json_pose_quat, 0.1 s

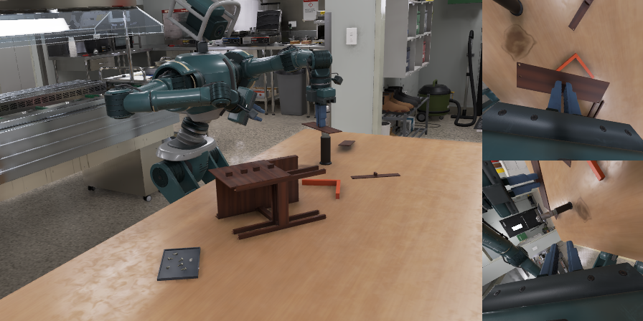R 380 -194 262, 12 88 -46, -18 -44 -88, 17. L 548 -74 221, 0 1 -100, 82 -57 0, 7. Base. Camera 1173 -1575 595, -51 81 -29, 85 52 -5
{"right": {"position": [0.380, -0.194, 0.262], "rotation": [0.519, -0.847, 0.110, -0.006], "gripper": 0.017}, "left": {"position": [0.548, -0.074, 0.221], "rotation": [0.003, -0.887, -0.461, -0.002], "gripper": 0.007}, "base": [0.000, 0.000, 0.000]}

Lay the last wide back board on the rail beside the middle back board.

{"right": {"position": [0.380, -0.195, 0.262], "rotation": [0.520, -0.847, 0.110, -0.006]}, "left": {"gripper": 0.000}, "base": [0.001, -0.030, -0.002]}
